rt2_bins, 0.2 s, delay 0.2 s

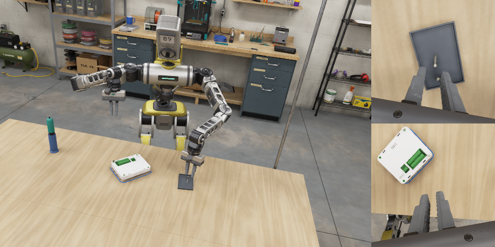R 379 -280 272, 20 0 -98, 0 -100 0, 12. L 570 120 48, 10 -7 -99, -55 -84 0, 24. Base. Camera 1791 -87 1036, -86 11 -49, 8 99 9

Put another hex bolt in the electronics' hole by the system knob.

0 128 128 128 128 128 128 227 128 128 125 128 128 130 208 128 128 128
